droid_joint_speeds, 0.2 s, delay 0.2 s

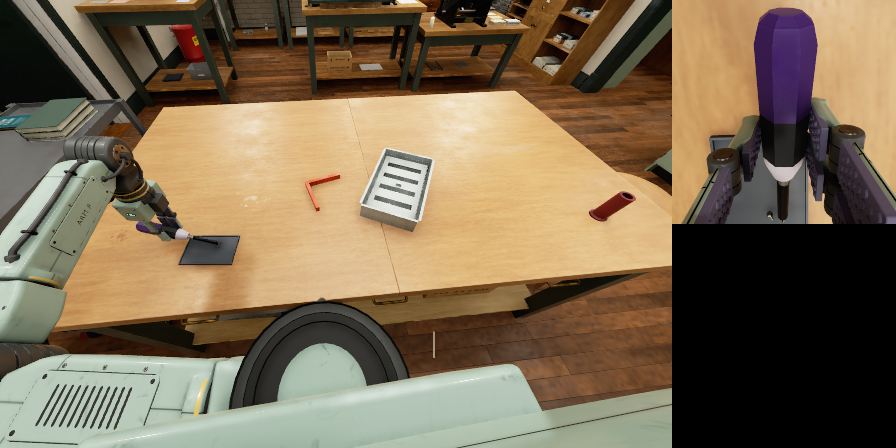R joints -88 90 84 91 -84 -95 97, 637 400 829, 2 10 -99, 99 -17 0, 30. Torso joints 616. Base. Head -8 54. Camera 229 -10 1336, 58 -8 -81, -14 -99 0

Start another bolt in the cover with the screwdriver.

[0.02, -0.03, -0.01, 0.16, 0.00, -0.01, 0.03, 1.00, 0.000, 0.000, 0.000, 0.00, 0.00, 0.00]
